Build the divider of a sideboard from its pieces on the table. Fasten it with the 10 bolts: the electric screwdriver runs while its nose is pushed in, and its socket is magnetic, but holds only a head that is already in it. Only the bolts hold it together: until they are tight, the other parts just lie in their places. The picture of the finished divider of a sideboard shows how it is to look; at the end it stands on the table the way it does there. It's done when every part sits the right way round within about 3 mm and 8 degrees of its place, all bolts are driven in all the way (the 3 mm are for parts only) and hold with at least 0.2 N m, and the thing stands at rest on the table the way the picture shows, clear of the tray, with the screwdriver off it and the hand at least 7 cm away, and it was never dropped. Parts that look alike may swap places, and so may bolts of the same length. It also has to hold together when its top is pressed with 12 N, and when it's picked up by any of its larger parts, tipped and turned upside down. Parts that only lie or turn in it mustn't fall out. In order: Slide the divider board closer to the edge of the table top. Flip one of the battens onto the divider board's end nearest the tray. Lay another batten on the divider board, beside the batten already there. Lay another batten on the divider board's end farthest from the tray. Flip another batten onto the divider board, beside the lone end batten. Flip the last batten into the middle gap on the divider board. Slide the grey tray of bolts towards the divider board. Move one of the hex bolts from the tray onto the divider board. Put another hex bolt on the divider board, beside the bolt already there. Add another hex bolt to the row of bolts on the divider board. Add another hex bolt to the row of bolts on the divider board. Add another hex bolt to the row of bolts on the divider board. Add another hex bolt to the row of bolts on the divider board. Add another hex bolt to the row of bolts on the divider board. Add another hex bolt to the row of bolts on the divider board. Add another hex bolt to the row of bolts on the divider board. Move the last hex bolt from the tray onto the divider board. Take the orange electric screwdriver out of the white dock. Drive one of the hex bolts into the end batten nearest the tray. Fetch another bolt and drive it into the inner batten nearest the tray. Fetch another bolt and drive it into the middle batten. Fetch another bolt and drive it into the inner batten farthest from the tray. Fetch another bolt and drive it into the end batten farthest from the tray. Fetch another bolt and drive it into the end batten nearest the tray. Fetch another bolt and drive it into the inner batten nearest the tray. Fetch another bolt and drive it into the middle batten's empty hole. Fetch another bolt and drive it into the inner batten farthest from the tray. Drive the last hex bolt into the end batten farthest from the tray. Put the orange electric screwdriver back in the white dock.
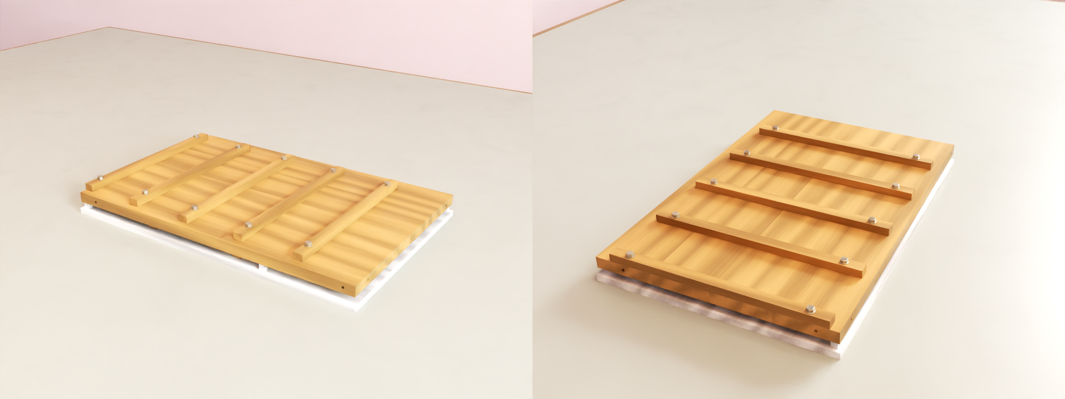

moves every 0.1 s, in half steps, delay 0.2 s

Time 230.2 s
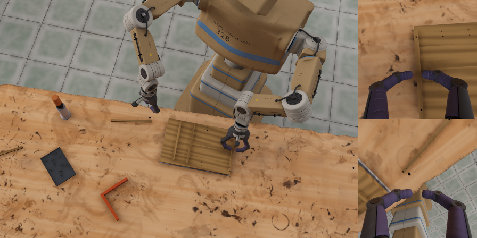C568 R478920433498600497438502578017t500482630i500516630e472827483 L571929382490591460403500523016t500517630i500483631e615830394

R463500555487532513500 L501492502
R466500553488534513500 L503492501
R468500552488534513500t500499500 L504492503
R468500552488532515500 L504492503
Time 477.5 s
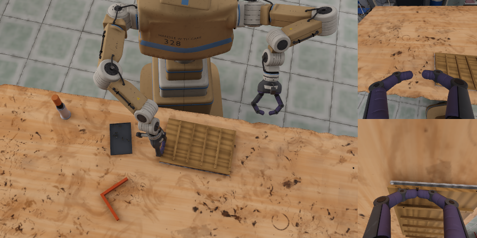C568 R495930386523597489521506598000t500493630i500506631e443842432 L598878403497567426400501505016t500517630i500484630e647821479

R501500502i500498499
hold
hold
hold
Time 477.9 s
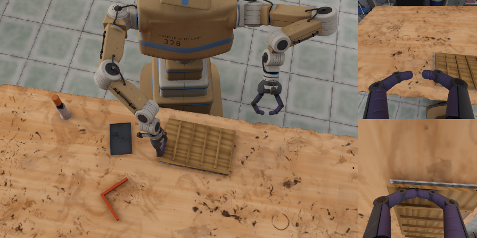C568 R495930386523597489520506598000t500492630i500506631e444842432 L598878403497567426400501505016t500517630i500484630e647821479

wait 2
Rt500501499
Ri500499500
Rt500499500i500501500
Rt500497500i500504500
hold
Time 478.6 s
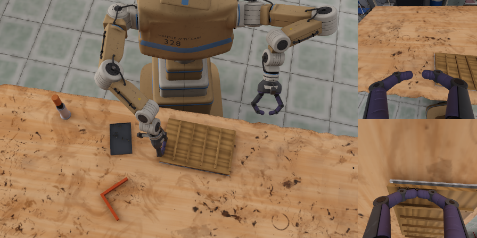C568 R495930386523597489520506598000t500492630i500506630e444842432 L598878403497567426400501505016t500517630i500484630e647821479

hold
Rt500497501i500503501
R499498503i500503501
R499496503t500497501i500503501
R499494503i500503502
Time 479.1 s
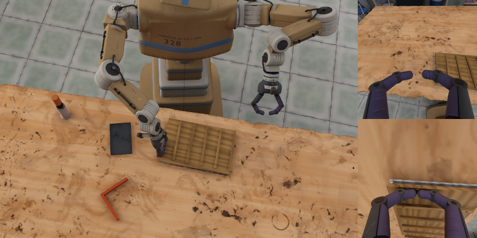C568 R496930386523597489520506598003t500489630i500509630e444842432 L598878403497567426400501505016t500517630i500484630e647821479

R499490503t500498500i500502501
R499484503t500500499i500501500
R499476503
R499470503
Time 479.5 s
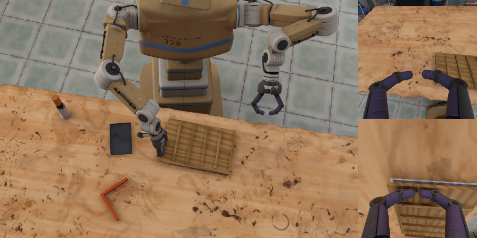C568 R496929386523597489520506598009t500487630i500512631e444842432 L598878403497567426400501505016t500517630i500484630e647821479

R499470503
R499480503
hold
hold
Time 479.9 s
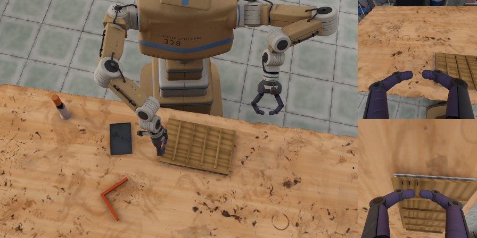C568 R496924386523597489520506598008t500487630i500512631e444839433 L598878403497567426400501505016t500517630i500484630e647821479

hold
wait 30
R491498505498492501500e501492502
R482498505496482504500
R469498509493466508500
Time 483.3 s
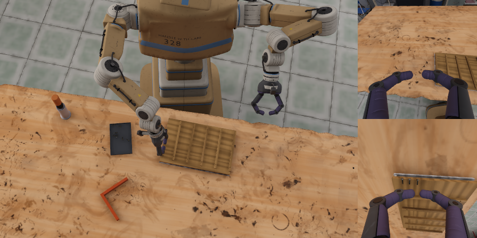C568 R496924386523597489520506598008t500487630i500512631e444838433 L598878403497567426400501505016t500517630i500484630e647821479

R459500516492448511500
R446502518488432513500
R437504518488420515500t500499501i500501500
R439502522490418516500e475490508
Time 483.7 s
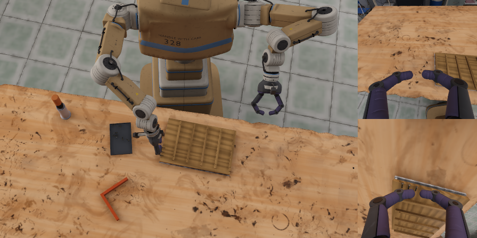C568 R490924388520597490495511599008t500487630i500512631e441835434 L598878403497567426400501505016t500517630i500484630e647821479

R442500523490418516500e472500507
R440498519492418515500e470502506
R437498516496416515500e473502505
R433500518498414514500e472504507
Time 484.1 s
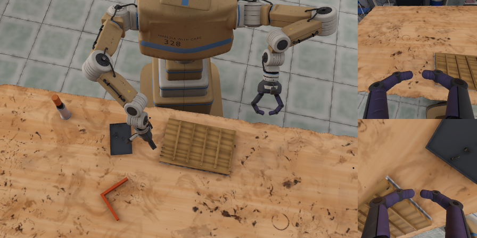C568 R477925392514599492437515576010t500486630i500513631e434832436 L598878403497567426400501505016t500517630i500484630e647822479

R434502520497414513500e471506508
R437500518499416512500e472504507
R440500515501414511500e478506505
R445504515503424510500
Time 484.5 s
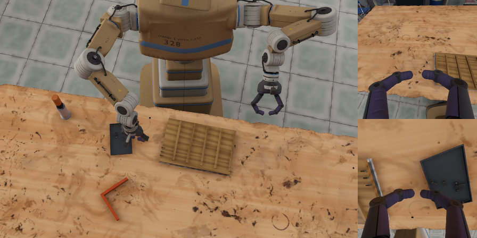C568 R464926396508600496403509524010t500486631i500513631e426832438 L598879403497567426400501505016t500517630i500484630e647822479

R451502514502434508500
R465500511503450505500
R479500506502470504500
R490498503501486502500
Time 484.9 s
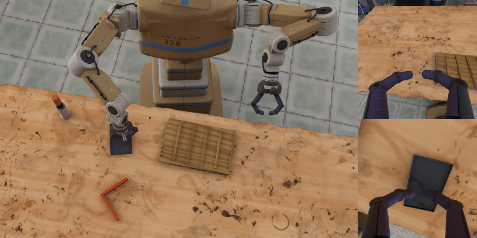C568 R452926399503600500406503467010t500486631i500513631e421832440 L598878403497567426400501505016t500517630i500484630e647821479

hold
R499498503
hold
hold
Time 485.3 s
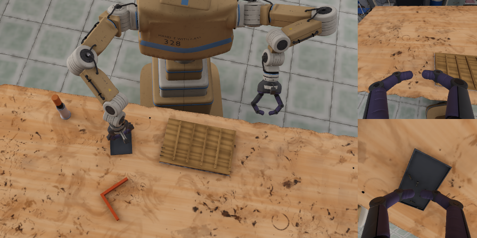C568 R449927400501600501411502454010t500486631i500513631e421831441 L598878403497567426400501505016t500517630i500484630e647821479

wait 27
R499500503
R502506504
R503516505500502500500
R504528507500504500500
R501532506500506500500
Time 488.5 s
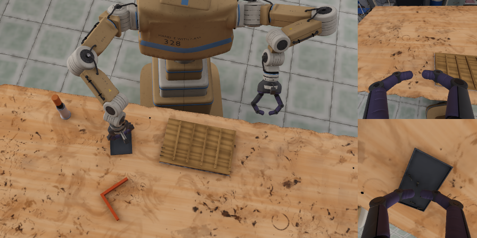C568 R449928400501600501411502454010t500486631i500513631e421832441 L598878403497567426400501505016t500517630i500484630e647821479

R499526503
R498518501e497526495
R499510503
R497504504
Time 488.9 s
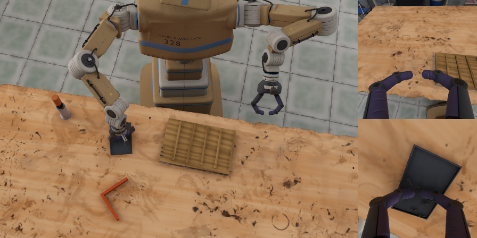C568 R449935400501600502410502457010t500486631i500513631e421836439 L598878403497567426400501505016t500517630i500484630e647821479

R499502503
hold
hold
hold
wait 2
